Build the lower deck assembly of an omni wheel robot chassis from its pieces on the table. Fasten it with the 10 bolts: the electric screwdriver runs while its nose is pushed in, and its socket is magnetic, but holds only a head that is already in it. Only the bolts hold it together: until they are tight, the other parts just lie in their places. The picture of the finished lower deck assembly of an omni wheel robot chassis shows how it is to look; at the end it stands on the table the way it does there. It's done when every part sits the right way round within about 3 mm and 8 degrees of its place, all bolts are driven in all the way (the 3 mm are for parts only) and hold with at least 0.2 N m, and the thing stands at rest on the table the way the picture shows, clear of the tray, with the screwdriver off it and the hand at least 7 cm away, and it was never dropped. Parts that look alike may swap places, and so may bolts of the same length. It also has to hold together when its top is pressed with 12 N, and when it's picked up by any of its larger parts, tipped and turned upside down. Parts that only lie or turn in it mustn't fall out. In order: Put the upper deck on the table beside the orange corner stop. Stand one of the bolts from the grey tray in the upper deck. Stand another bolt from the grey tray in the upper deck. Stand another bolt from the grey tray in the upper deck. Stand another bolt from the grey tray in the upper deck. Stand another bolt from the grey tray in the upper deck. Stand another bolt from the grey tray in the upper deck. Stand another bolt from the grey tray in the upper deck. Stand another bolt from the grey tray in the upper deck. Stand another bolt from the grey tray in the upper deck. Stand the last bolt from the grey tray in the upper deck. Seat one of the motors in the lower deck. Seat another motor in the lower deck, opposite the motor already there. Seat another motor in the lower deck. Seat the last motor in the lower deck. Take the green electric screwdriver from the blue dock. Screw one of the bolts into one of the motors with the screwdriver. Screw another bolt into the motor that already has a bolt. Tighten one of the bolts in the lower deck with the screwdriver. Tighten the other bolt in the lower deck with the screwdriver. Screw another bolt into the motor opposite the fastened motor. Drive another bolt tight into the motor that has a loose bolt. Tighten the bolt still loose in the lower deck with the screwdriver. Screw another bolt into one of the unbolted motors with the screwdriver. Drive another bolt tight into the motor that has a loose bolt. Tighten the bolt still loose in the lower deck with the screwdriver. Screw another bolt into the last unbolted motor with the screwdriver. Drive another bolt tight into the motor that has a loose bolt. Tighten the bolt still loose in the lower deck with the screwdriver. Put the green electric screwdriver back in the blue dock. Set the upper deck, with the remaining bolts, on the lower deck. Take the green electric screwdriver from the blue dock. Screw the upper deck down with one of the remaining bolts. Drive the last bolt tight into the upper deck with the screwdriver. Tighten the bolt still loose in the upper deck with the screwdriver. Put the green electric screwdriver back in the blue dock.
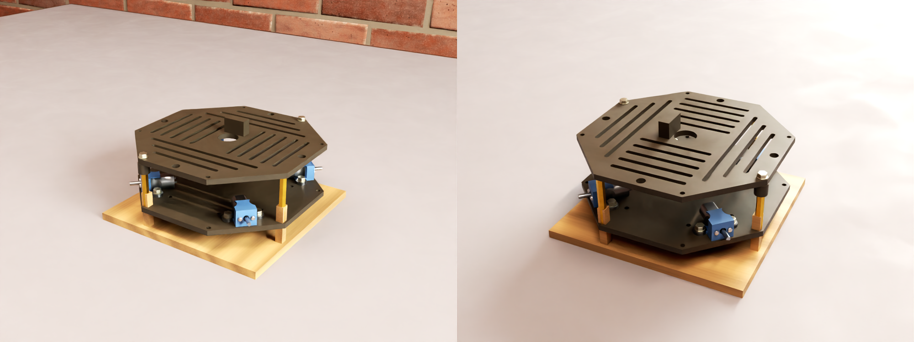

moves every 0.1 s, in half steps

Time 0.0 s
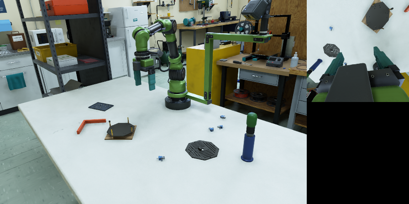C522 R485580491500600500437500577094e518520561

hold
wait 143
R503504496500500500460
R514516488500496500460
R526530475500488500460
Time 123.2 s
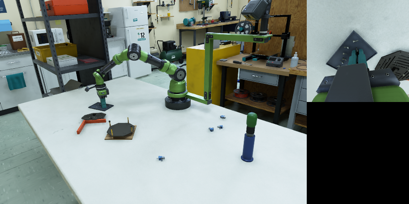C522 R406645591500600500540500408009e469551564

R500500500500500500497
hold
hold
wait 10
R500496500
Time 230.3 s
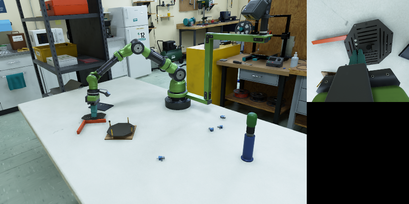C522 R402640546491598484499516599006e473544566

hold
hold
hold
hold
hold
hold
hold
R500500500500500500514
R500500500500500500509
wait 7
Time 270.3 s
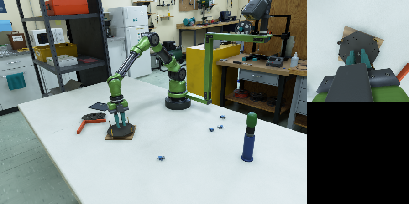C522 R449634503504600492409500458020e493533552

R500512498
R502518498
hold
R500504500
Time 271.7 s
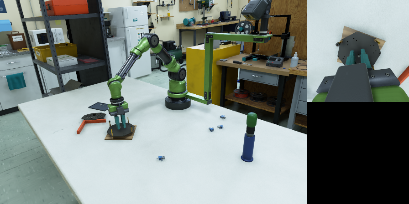C522 R449637503504600493409500458015e492535551

hold
R500500500500500500495
hold
R500500500500500500497
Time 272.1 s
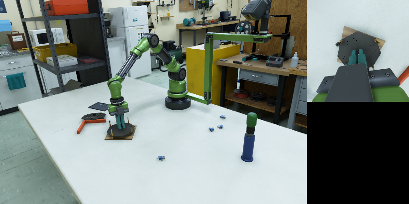C522 R449637503504600493409500458006e492535551

hold
hold
hold
R500500500500500500497
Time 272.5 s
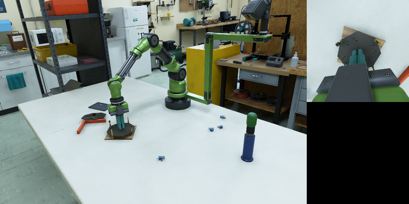C522 R449637503504600493409500458005e492535551

R500500500500500500504
hold
hold
hold
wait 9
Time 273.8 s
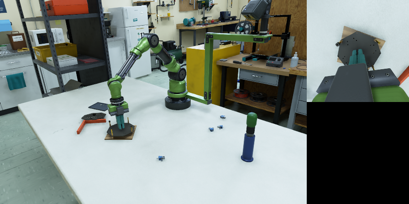C522 R449637503504600493409500458006e492535551

R498484500500506500500
R495462503500516500500
R488450512500532500500
R477448523498548500500
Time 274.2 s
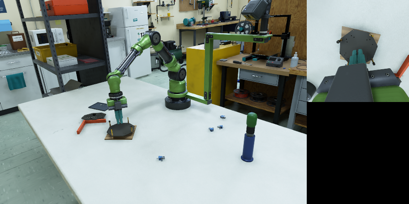C522 R447629504502600492403500475006e495532553

R465462533498558498500
R454478542498560498500
R447490545498560498500
R447496545498560498500
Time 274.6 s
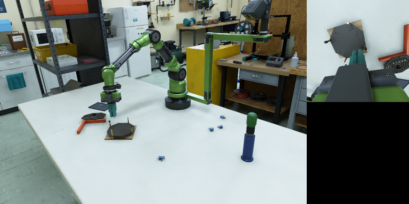C522 R437624513500599490402502519006e495530556

R449502545496558497500
R447502545496558497500
R447500547496558497500
R449500547496558497500
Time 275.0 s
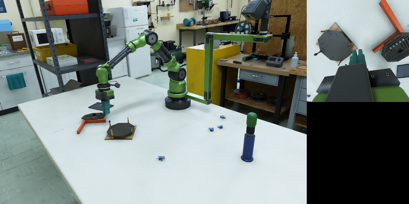C522 R426625524497599488420505559006e492531557

R449498545494558497500
R449498545494560497500
R447500547495560495500
R445502547495558495500
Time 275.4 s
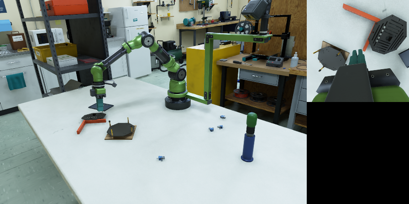C522 R415624534494599486453510588006e487534559

R447506549495558495500
R449512547495558495500e474524498
R458526541494550497500
R470540528494540497500
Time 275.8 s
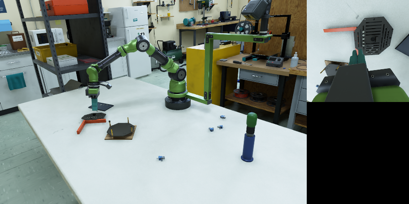C522 R405629543492598484492515598006e481539559

R484544516496526499500
R493538507
R498524502
hold
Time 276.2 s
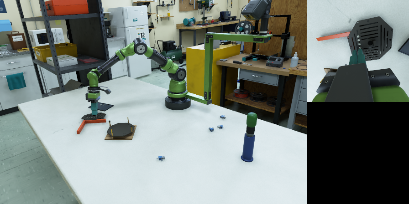C522 R403635545490598484499516599006e478542559

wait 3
R500500500500500498500
hold
hold
R500500500
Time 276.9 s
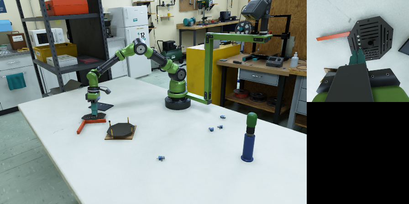C522 R403635544491598484499516599006e477543559

hold
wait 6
R500506500
R500514498
R501518496
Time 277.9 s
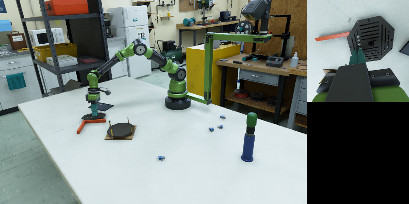C522 R403637544491598484499516599006e477543558

R501512496
hold
hold
hold
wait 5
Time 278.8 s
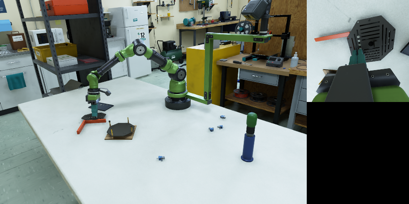C522 R403637544491598484499516599006e477544558

R500504498
R500502498
R498498498
hold
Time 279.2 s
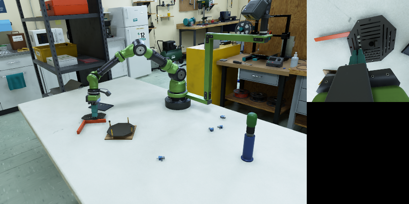C522 R403638544491598484499516599006e477544558

hold
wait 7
R500502500
R500506500
R500510500
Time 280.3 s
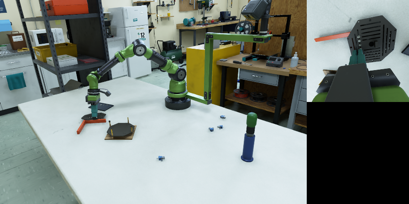C522 R403638543491598484499516599006e476544558

hold
hold
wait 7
R500500500500500500514
R500500500500500500509
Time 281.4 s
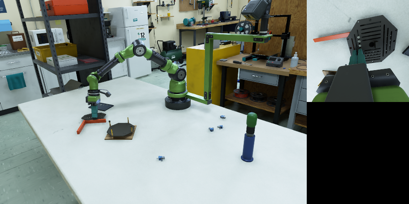C522 R403639544491598484499516599006e476545558

hold
hold
hold
hold
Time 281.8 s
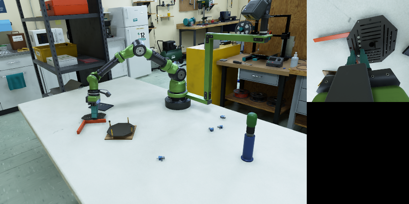C522 R403639544491598484499516599015e476545558

hold
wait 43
R501496506500504498500
R502482516501512496500
R503476533501526494496
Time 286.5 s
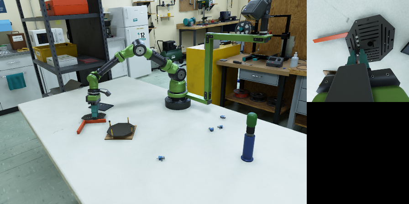C522 R403638544492598484502516599015e476544558

R507486553501542492500
R508498572503552490500
R509502578504558488500
R509502578503558490500
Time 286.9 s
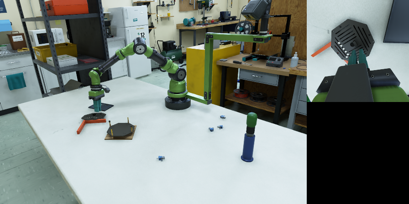C522 R405636559494599489539513591011e477542560

R507504578503558490500
R508504576505558491500
R510502576505558493500
R509502578505558493500
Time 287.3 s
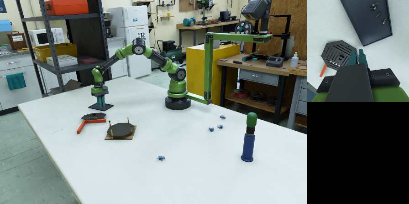C522 R407637573496600493571508570011e476543561

R511504580505558493500
R511506576507556495500
R510510570506552497500
R508514558505540497500
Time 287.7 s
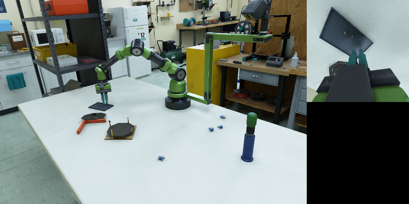C522 R410638592499600498596502529011e473545563

R505522535502520498500
R502524514
R499514506
R500504502
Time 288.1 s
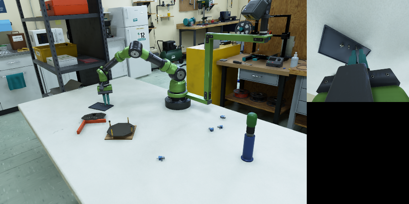C522 R411642597500600499598501521011e471547564

hold
hold
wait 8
R498504500
R498508500
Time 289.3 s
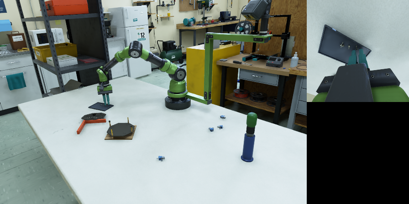C522 R410642597499600500598501521011e471548564

hold
R500502500
hold
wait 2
R500502500
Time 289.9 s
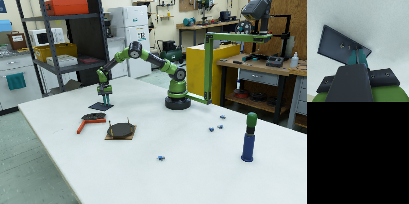C522 R410643597499600500598501521011e470548564

R500506500
R500512500
R500512500
hold
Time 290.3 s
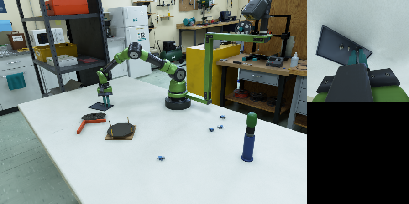C522 R410645597499600500598501521011e470549564

hold
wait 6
R500500500500500498496
hold
R500500502500500500500
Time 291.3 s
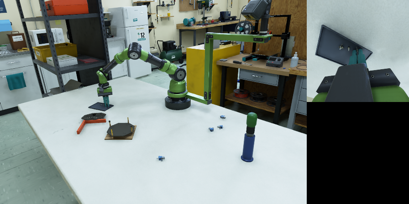C522 R410645597500600500598500521007e469549564

R500500502500500500497
R500500500
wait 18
R500498500
R500478500500498502500
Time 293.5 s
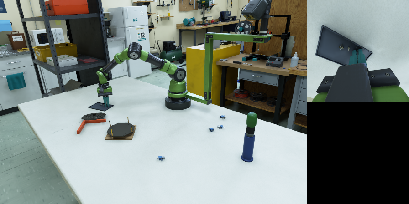C522 R410645597500600500598500521006e469549564

R500454498504492503500
R501440492510474503500
R502436486518454504500
R501436478523444505500
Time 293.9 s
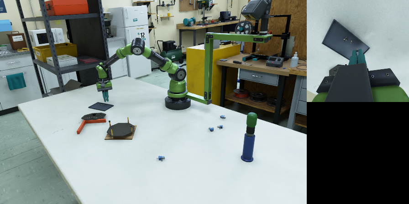C522 R410635596498600504594501534006e476542562

R500436474526442504500
R499440467526442500500
R500446460527442498500
R503456452527444496500
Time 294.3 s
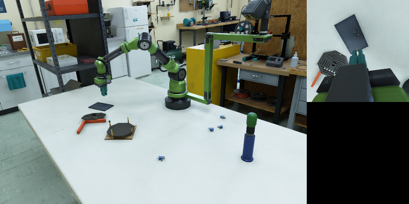C522 R410620588489597523567490574006e486536557

R506470446529446494500
R508484441531446492500
R511494435532446490500
R514500431532448486500
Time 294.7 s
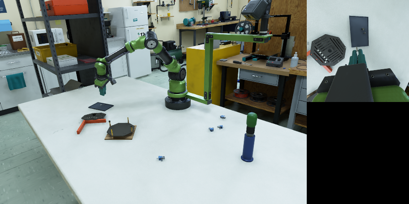C522 R412616576482591538531468590006e494535549

R516502432532450484500
R517500434533452482500
R517500434535452483500
R522502432535452481500
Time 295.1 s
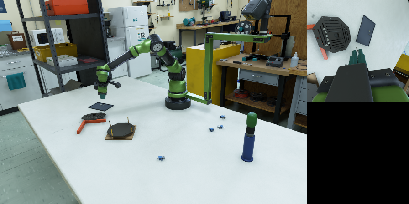C522 R415616561476582552493445583006e500538540

R524504431536454477500
R526502433538456475500
R525500435540458475500
R525500435540460473500
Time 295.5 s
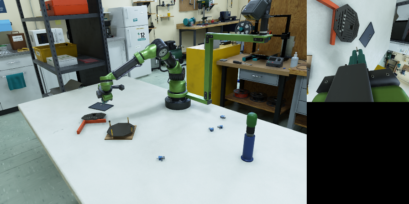C522 R421616546470570565457430556006e504544532

R527500437540464471500
R531500438541464469500
R533500438541466467500
R535500438541468465500
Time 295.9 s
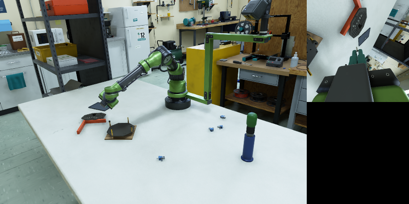C522 R427616532466556575430432519006e508552525

R537502441543470466500
R540502443543472464500
R540502445544476462500
R542506447544478462500
